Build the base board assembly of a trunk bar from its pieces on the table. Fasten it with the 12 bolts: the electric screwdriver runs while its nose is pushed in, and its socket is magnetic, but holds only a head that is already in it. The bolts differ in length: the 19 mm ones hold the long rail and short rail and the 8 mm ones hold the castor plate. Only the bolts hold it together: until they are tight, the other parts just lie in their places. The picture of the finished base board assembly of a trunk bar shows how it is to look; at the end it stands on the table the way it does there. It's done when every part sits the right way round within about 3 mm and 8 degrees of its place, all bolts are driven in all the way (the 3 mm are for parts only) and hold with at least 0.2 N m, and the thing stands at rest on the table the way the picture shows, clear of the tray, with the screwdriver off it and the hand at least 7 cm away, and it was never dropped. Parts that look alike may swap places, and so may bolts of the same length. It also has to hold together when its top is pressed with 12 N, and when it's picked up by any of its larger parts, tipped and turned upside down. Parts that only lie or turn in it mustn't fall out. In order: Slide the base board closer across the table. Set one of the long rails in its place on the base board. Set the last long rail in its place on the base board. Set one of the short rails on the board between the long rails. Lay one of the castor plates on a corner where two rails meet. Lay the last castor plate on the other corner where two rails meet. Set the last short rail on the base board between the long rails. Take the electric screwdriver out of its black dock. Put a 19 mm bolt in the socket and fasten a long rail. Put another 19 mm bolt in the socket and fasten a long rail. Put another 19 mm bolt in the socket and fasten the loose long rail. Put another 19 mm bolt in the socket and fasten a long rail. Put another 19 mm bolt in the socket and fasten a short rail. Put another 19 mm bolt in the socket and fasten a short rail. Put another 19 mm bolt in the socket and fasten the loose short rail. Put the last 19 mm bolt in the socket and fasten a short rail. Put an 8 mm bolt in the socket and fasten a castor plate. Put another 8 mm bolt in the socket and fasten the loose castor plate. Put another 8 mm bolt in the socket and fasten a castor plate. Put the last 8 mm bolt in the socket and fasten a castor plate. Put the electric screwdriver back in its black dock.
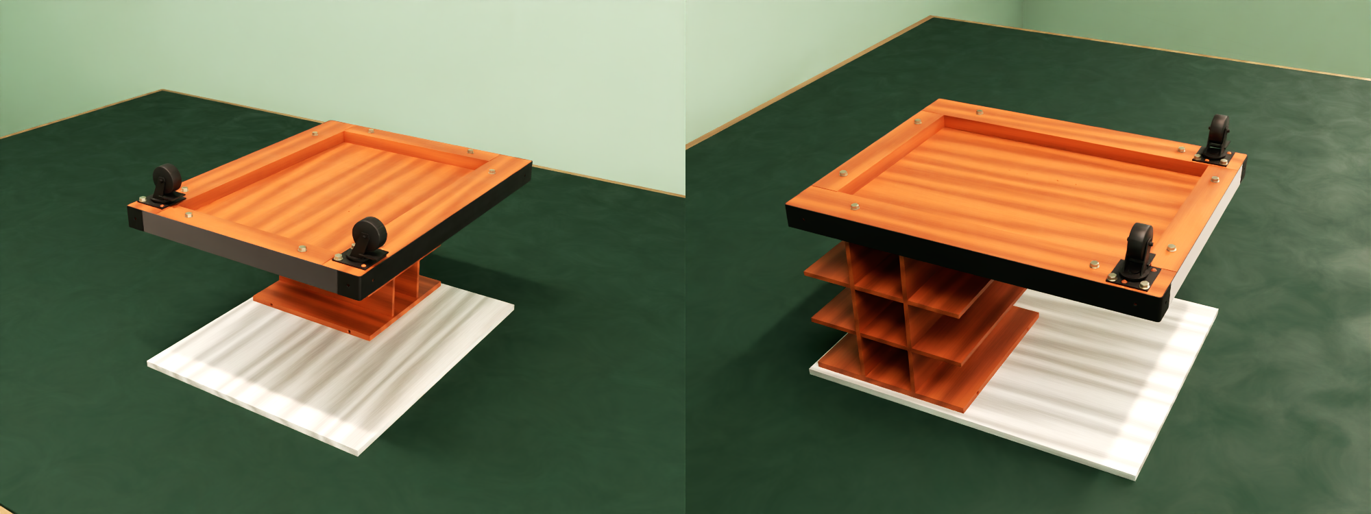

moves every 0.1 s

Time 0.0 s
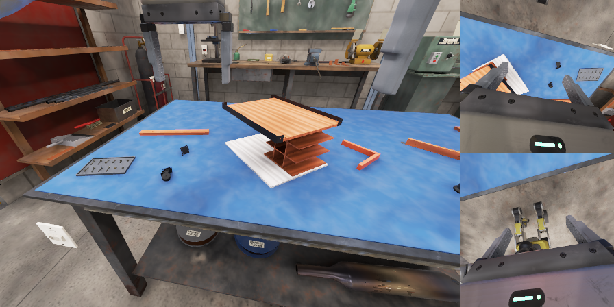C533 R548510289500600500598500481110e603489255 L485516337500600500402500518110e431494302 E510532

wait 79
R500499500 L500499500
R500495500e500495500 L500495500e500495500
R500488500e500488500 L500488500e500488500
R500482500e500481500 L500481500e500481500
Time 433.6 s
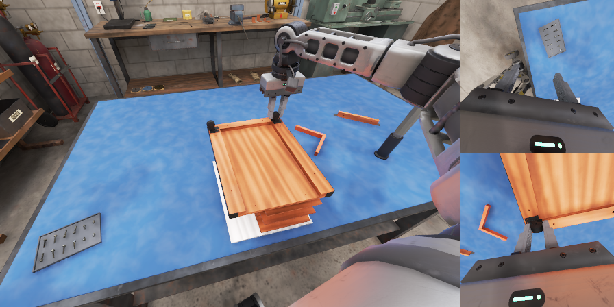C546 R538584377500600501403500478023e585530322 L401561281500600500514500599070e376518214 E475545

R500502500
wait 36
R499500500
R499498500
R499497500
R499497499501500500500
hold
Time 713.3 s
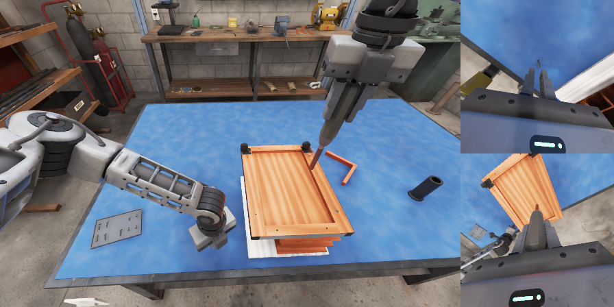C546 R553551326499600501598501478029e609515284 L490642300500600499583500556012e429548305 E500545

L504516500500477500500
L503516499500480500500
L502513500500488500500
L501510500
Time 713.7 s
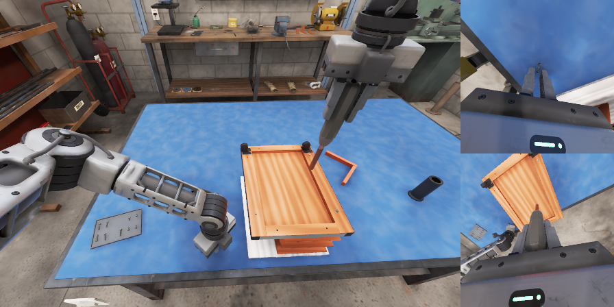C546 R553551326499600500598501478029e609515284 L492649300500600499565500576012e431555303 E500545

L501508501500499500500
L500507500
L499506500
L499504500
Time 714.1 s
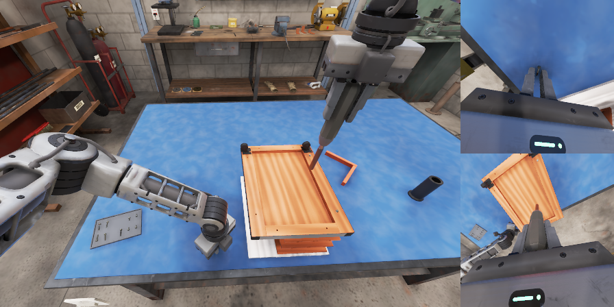C546 R553551326499600500598501478029e609515284 L492652300500600499564501577012e431557303 E500545

L500502500
hold
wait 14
L500501500500500500488
hold
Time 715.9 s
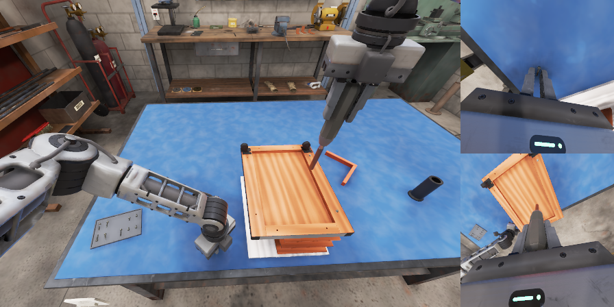C546 R553551326499600501598501478029e609515284 L492652300500600500564500577010e431557303 E500545

hold
hold
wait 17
L500498499
L499491499500499499500
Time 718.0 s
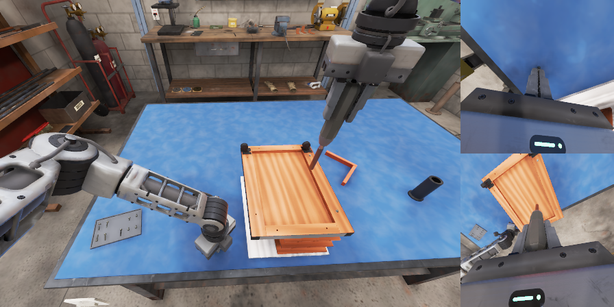C546 R553551326499600500598501478029e609515284 L492652300500600499564500577002e431557303 E500545

L499482501500495498500
L499476502499486495500e482487500
L500477503498477491500
L500485506497470488500
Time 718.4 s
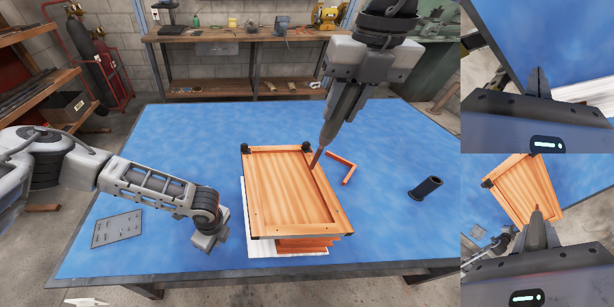C546 R553551326499600500598501478029e609515284 L491643301508600499548497587002e424553302 E500545

L501493507495466487500
L501497508494464486500
L501499508492464486500e474510483
L500499507490465486500
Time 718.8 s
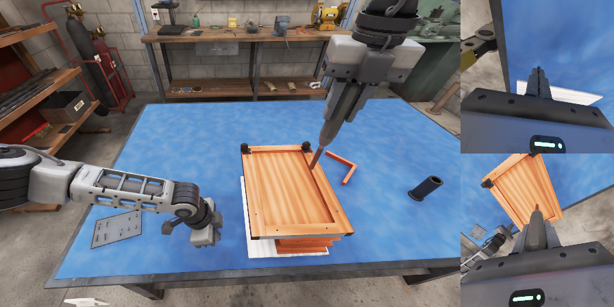C546 R553551326499600500598501478029e609515284 L492641304528596499498501600002e412557296 E500545

L500499507488466486500
L500499507486467486500
L499498507485467486500
L499497507483468486500
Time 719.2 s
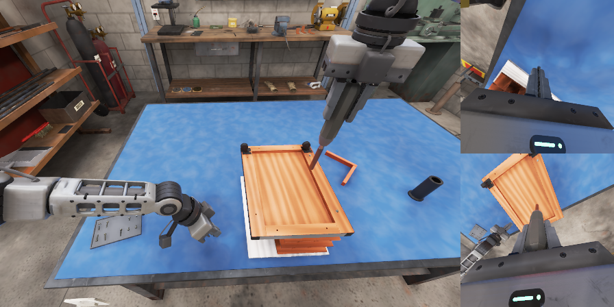C546 R553551326499600500598501478029e609515284 L492640307549587500449529581002e403562288 E500545

R497499499 L500497507481469486500e487506485
R489499499 L500497507480470486500
R478500498 L500497508478471486500
R464501497 L499498507477472486500
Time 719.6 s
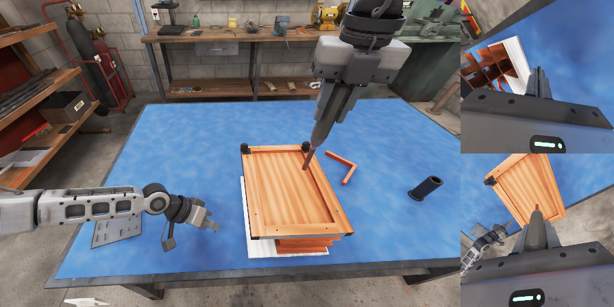C546 R546552325499600500598501478029e606514286 L492639311566575500431561538002e398565282 E500545

R454501497 L499498507476474486500
R452501496 L499498507474475486500
R452502496 L499498507472476486500
R451502496 L500498506471478486500
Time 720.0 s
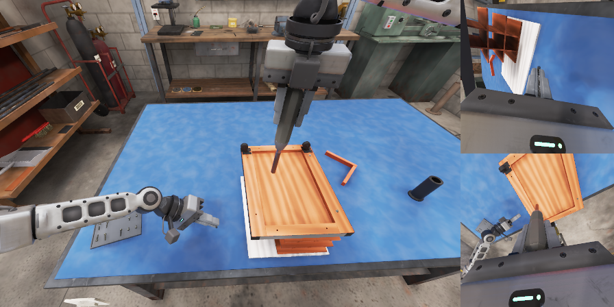C546 R526553324500600500598500478029e593512295 L491638314580560500441579485002e397571275 E500545

R449502497e460492517 L500497506471479486500
R449502496 L500496507470481486500
R449502495 L499496507468483486500
R449503495 L500496507467484486500
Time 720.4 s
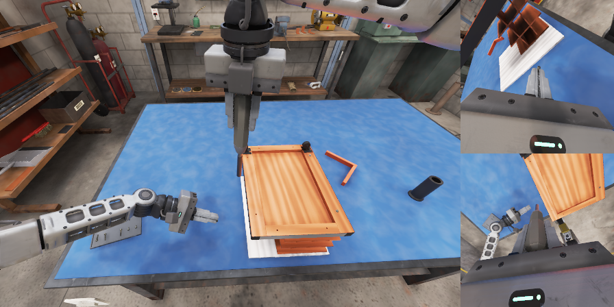C546 R504554322500600500598500478029e575510302 L491637317591542499467570436002e399577271 E500545

R453510496 L499497507467486486500
R464525496 L499497506466488486500e514519490
R476539496 L498496507466489486500e518524486
R488546497 L499497506465491487500e520522489
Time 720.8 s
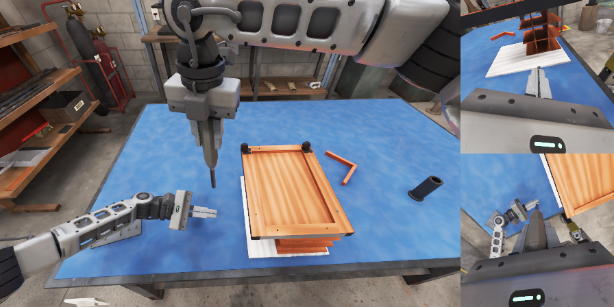C546 R490566321500600500598500478029e561514306 L490635320597523500492533406002e404585267 E500545

R495547497 L498497506468493488500e520518494
R498542498 L498498505475496490500
R499534499 L499499503483498493500e512509498
R500524500
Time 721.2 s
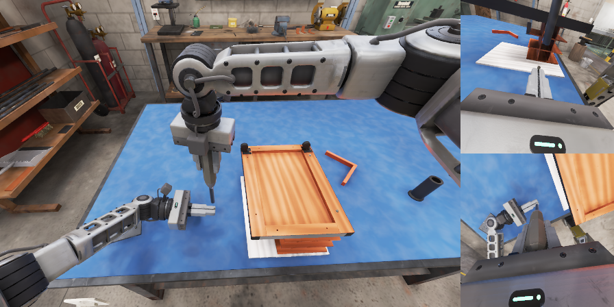C546 R489583320499600500598501478029e560522307 L490634321600510499499500400002e411590265 E500545

R501515500 L500500499498500499500
hold
R501501500
L500500500
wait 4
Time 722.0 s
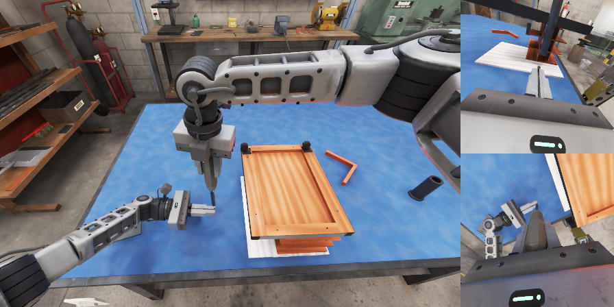C546 R489586320499600500598501478029e560525308 L490634321600510499499500400002e412591265 E500545

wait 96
R499504500
R499509500
R500511500
R501509500501500500500
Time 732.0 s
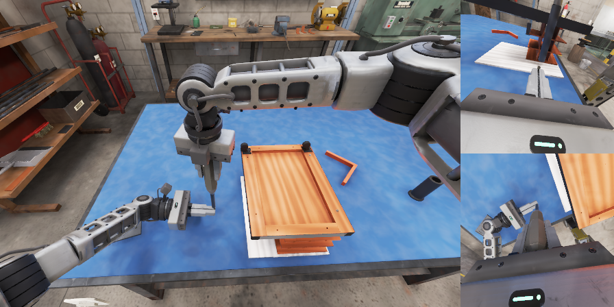C546 R489589320500600500598501478029e560526308 L490634321600510499499500400002e412590265 E500545

R501508500
R500506501 L500499500
R500505501
R500504501
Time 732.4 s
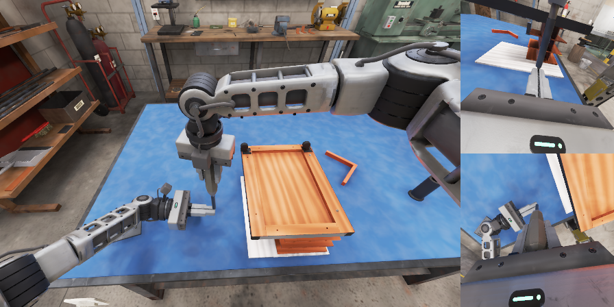C546 R489592321499600501598501478029e560528308 L489634321600510499499500400002e411590265 E500545

R500505500
R500506500
R500506500
R500506500
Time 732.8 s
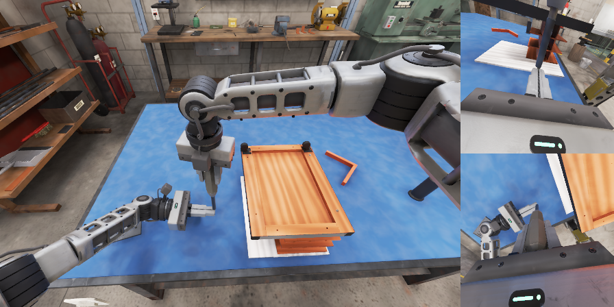C546 R489593321500600501598500478029e559528308 L489635321599511499499500400002e411590265 E500545

R500506500
hold
R500501500
R501498500
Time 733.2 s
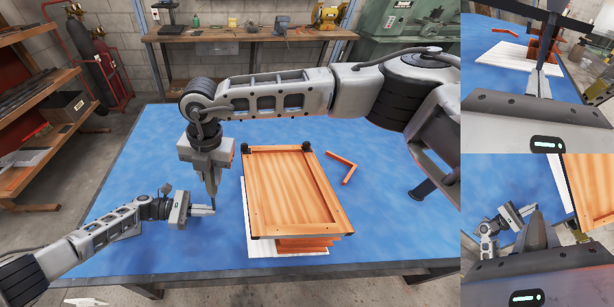C546 R489594321500600500598500478029e559529308 L490634321599511499499500400002e411590265 E500545

R500496500
R500496500
hold
hold
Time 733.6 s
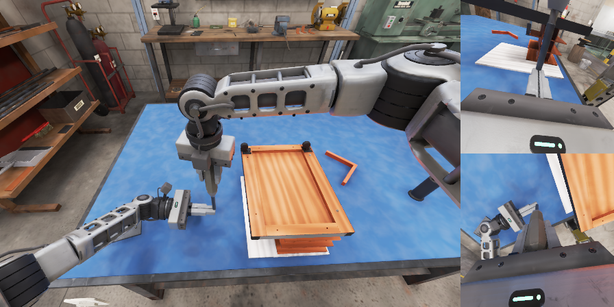C546 R489593321500600501598501478029e560528308 L490634322600510499499500400001e411590265 E500545

hold
hold
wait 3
L500501499500500500514
L500501499500500500511
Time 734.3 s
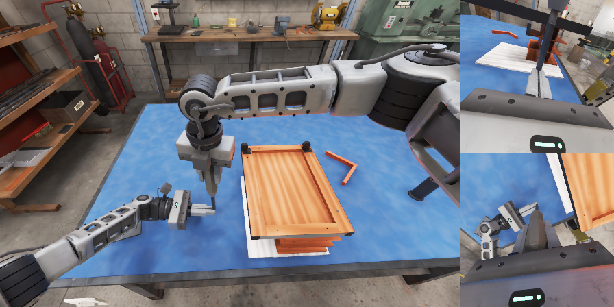C546 R489593321499600501598501478029e560528308 L490634321600510499499500400014e411590265 E500545

hold
hold
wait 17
R500498500 L499500500
R499492500 L491499500501500501500
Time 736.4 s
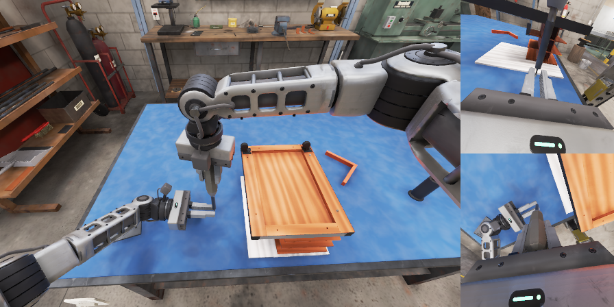C546 R489592321500600501598501478029e560528308 L490634321600509499499500400012e411591265 E500545

R499485501 L482498500503500502500
R499479501 L472498501512501504500
R500475501 L465499502521503507500
R501466500 L466499501529505509500
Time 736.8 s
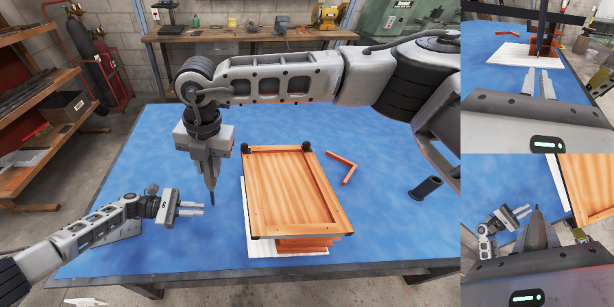C546 R489586321499600501598501478029e560524308 L481633322599514500498512401012e405588263 E500545

R501458499e501476497 L472500500534507511500
R501452499 L476502499536509512500
R501451500 L477502499535511512500
R507454497 L478502498534512512500
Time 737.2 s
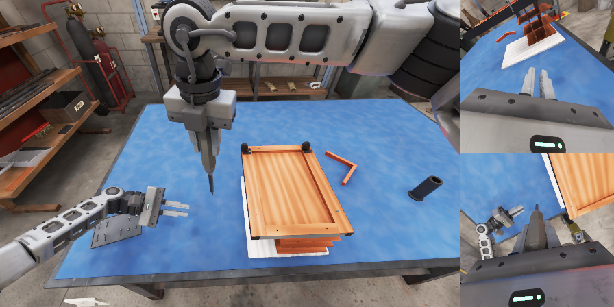C546 R489566321499600501598501478029e560514306 L467634322595532500479561424012e398584260 E500545

R515460493 L479500499534514512500e484487495
R527474487 L479501498534515512500
R537489483 L478501498533517512500
R542499480 L477501497532518512500
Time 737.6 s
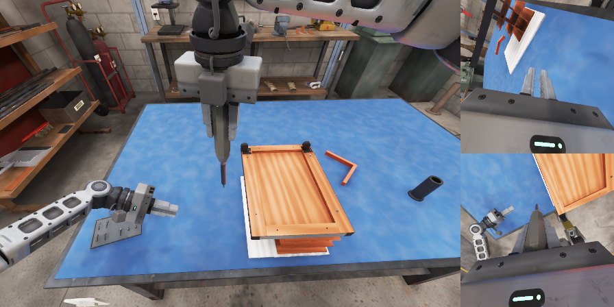C546 R500554316499600501598501478029e571509303 L458634321587548500454583468012e392579257 E500545

R542504480 L477501497531520512500
R536505481e536502488 L477501497530521512500
R529505484 L477499498529522512500
R520503489 L476499498529524512500
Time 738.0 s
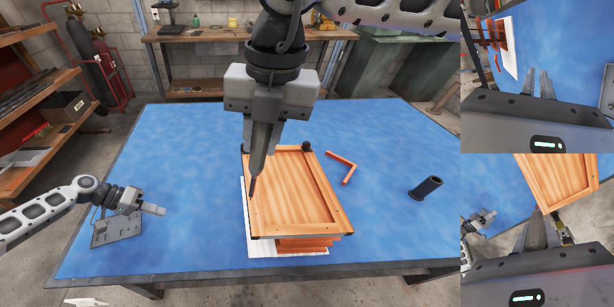C546 R513556309499600501598501478029e586510298 L449635320579562500439578516012e387574255 E500545

R512502493 L477500498527525512500
R505500497 L477501498526526511500
L476500499525527511500e492487499
L476500500524528512500
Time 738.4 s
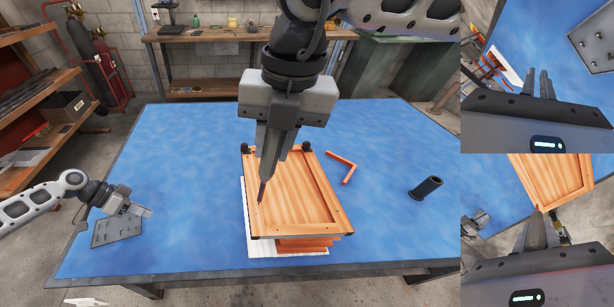C546 R518557306499600501598501478029e589511297 L438635319566575500446547570012e384569254 E500545

L477499501522529512500
L478499500521531512500
L477499499520532512500
L477500498518532512500
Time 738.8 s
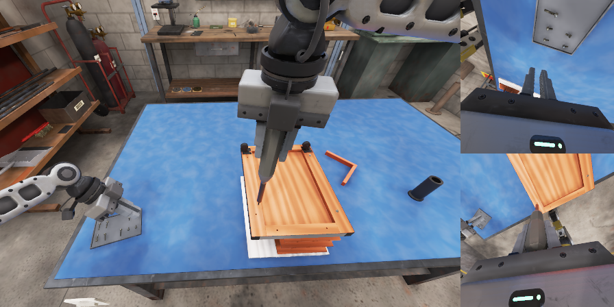C546 R518557306499600501598501478029e589511297 L428634319551586499480513597012e381565253 E500545

L477500498517532512500
L476501498516533512500
L475501498514534512500
L475501498512535512500
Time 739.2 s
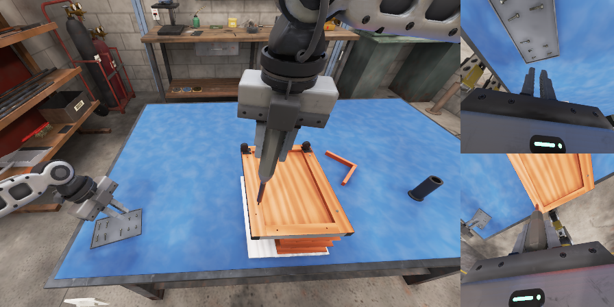C546 R518557306499600501598501478029e589511297 L418635319535594500528490595012e379561253 E500545

L476500499511536512500
L477499499509536512500
L476498499507536513500
L476498499506536512500
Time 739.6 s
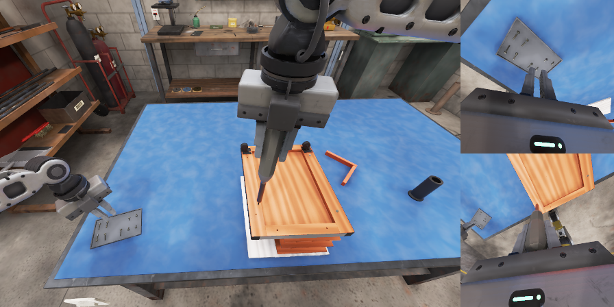C546 R518557306499600501598501478029e589511297 L408634318517599499575488566012e378559253 E500545

L477499499504535511500
L481505499503531510500
L485512499501524508500
L492514499500514505500
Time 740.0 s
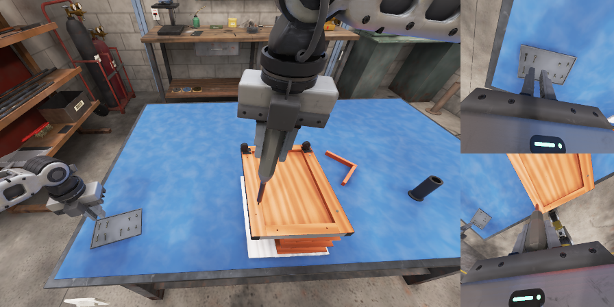C546 R518557306499600501598501478029e589511297 L399636318502600499597498526012e378558253 E500545

L497512499500506502500
L500507499
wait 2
L500500500
hold
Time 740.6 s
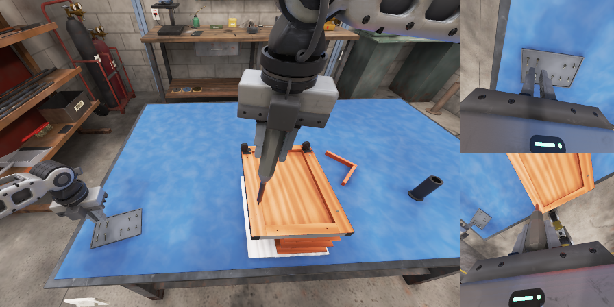C546 R518557306499600501598501478029e589511297 L399640318500600499598500521012e379559254 E500545

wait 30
R500500499
R499506498
R499512497
R498514497
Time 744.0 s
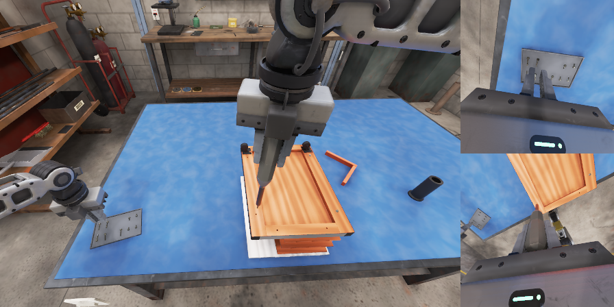C546 R518560305500600501598501478029e589512297 L399640318500600499598500521012e379559254 E500545

R498513498
R499511499
R500508499
R501506500
